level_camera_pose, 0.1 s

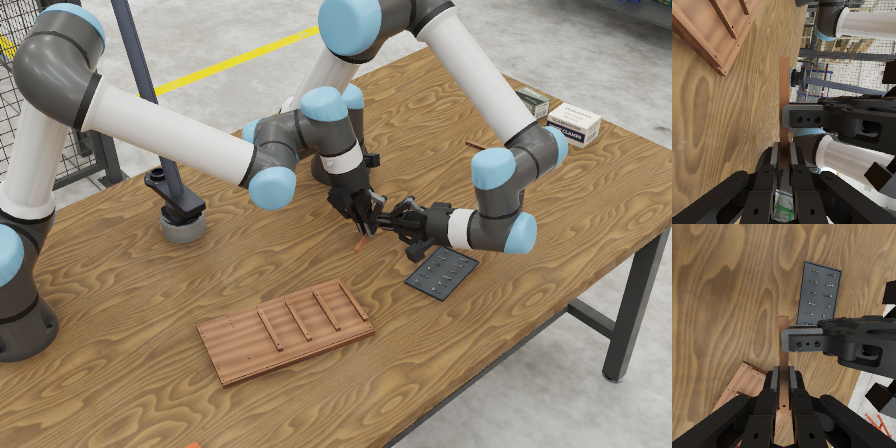R 34 985 1218, 27 96 -5, 82 -26 -51, 8. L 81 998 1242, -83 27 49, -28 -96 4, 9. Camera 1140, -2 63 78, 100 2 0
R509746555527596495582474449008 L520749560417527549472404504009

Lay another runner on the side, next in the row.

R509746555527596495582474449000 L520749560417527549472404504026
